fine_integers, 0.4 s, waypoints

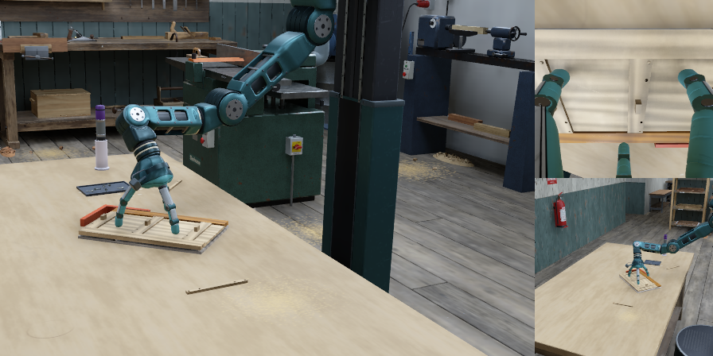R 577 131 40, -6 -6 -100, 29 -96 4, 148, tips 0 -84 153, 73 42 153, -73 42 153. Base. Camera 1114 1729 593, -45 -85 -26, -89 46 3
57719,13096,4043,30544,4547,-1006,14780,0,-8402,15270,7267,4196,15251,-7277,4201,15300,0,0,0

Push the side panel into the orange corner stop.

58292,13720,3101,30548,4561,-955,14727,0,-8492,15311,7257,4148,15263,-7218,4183,15223,0,0,3
